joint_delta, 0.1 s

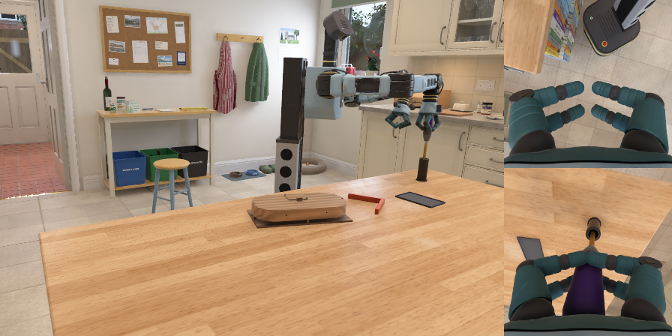R joints 92 21 -89 87 88 -98 10, 494 -71 971, 1 -12 -99, 57 82 -9, 0, tips 19 -7 104, 19 6 103, -19 12 107, -19 -13 109. L joints 34 64 -28 107 93 -103 4, 405 293 932, -17 -30 -94, -87 50 0, 8, tips 19 12 109, 19 -12 109, -19 -12 109, -19 12 109. Torso joints 680. Base. Camera 172 -1887 1228, -24 94 -25, 97 25 2

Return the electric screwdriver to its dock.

R496500498501496504501500t500503498i500496497m500488491r500514488 L500501500501500500500501t500500500i500500500m500500500r500500500
